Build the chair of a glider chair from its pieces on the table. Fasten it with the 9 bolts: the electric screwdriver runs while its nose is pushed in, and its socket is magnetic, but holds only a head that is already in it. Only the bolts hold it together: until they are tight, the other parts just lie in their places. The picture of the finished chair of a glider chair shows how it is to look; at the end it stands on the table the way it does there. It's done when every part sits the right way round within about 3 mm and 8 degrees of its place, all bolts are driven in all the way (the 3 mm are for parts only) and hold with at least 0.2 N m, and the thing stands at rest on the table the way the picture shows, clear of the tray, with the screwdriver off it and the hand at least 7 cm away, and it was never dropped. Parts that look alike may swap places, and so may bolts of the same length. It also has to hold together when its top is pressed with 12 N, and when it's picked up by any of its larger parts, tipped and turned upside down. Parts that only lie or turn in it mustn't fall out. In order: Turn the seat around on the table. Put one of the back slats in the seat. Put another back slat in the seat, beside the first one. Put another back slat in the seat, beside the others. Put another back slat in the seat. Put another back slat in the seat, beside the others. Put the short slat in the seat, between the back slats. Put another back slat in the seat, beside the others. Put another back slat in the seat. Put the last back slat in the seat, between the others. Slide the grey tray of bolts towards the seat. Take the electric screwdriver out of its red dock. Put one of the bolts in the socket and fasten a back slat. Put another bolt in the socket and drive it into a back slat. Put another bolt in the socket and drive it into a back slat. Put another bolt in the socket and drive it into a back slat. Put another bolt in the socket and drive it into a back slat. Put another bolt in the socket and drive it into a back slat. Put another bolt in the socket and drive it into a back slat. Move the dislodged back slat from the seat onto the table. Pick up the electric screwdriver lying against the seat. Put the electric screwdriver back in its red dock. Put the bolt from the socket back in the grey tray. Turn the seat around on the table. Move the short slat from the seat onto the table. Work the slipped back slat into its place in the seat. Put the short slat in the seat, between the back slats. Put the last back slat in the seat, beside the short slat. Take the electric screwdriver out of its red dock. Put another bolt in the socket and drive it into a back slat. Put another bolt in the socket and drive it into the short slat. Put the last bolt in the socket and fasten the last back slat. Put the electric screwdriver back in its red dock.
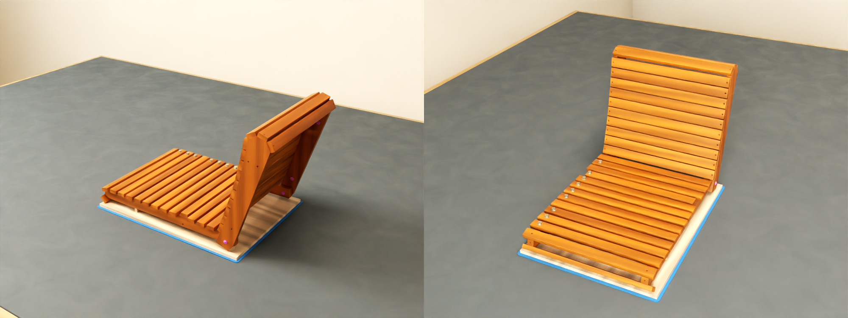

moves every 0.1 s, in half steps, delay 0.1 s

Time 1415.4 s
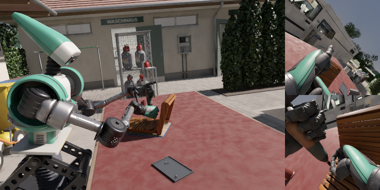C513 R510603551505557582600500494000t518542605i520549607m506545564r490543556l478542552e465578430 L509564537512507401402516489000t554400578i523462560m505464568r489466569l472460572e399591575

hold
hold
hold
hold
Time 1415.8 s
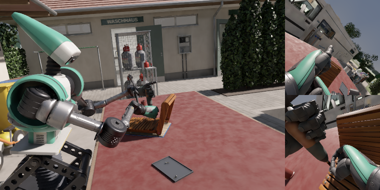C513 R510603551505557582600500494000t518542605i520549607m506545564r490543556l478542552e465578430 L509564537512507401402516489000t554400578i523462560m505464568r489466569l472460572e399591575

hold
hold
hold
hold
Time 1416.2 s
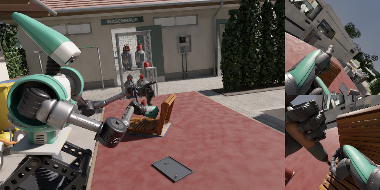C513 R510603551505557582600500494000t518542605i520549607m506545564r490543556l478542552e465578430 L509564537512507401402516489000t554400578i523462560m505464569r489466569l472460572e399591575

hold
hold
hold
hold
